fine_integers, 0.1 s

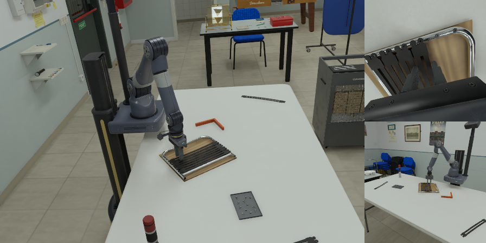R 283 -274 34, 0 0 -100, -58 82 0, 31. Base. Camera 518 -1635 986, -13 87 -48, 99 9 -10
28338,-27420,3437,-9490,29913,24,3138,0,0,0

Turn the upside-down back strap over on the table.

28463,-27351,3997,-9487,29909,11,4438,2,6,0
